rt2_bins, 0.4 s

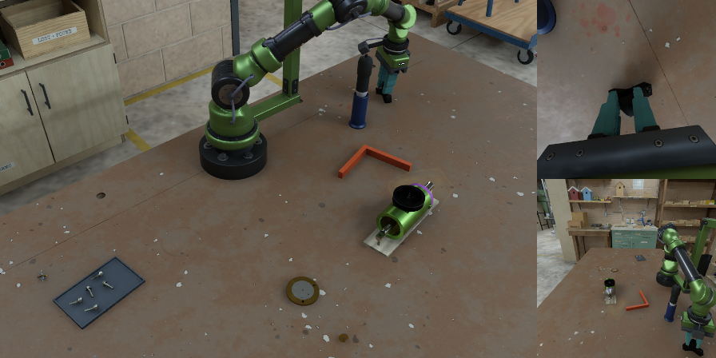R 63 498 48, -10 4 -99, -93 36 11, 22. Camera 884 -635 871, -58 49 -65, 65 76 0

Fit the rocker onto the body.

0 136 116 159 124 127 119 200
